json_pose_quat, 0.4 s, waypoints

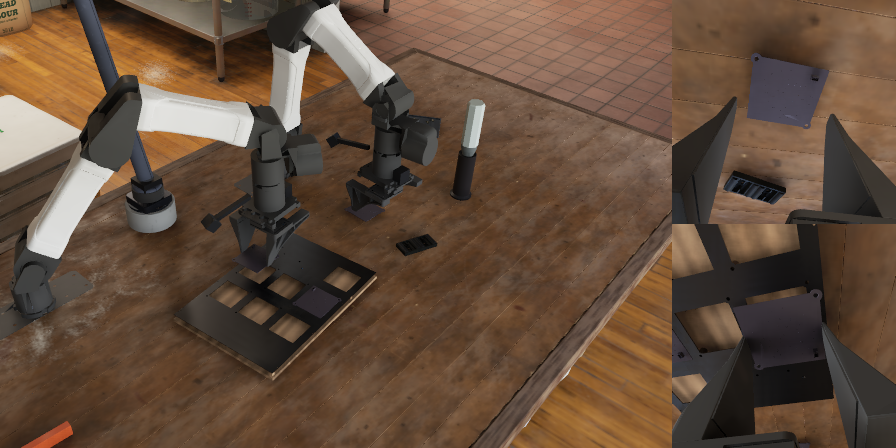R 290 23 56, 2 1 -100, -100 -9 -2, 60. L 310 327 37, 0 0 -100, 6 100 0, 75. Camera 1034 -653 883, -51 62 -60, 75 66 4
{"right": {"position": [0.290, 0.023, 0.056], "rotation": [0.010, -0.738, 0.675, -0.003], "gripper": 0.060}, "left": {"position": [0.310, 0.327, 0.037], "rotation": [0.002, 0.028, 1.000, -0.001], "gripper": 0.075}}

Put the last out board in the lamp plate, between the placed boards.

{"right": {"position": [0.289, 0.024, 0.051], "rotation": [0.008, -0.743, 0.669, -0.004], "gripper": 0.057}}
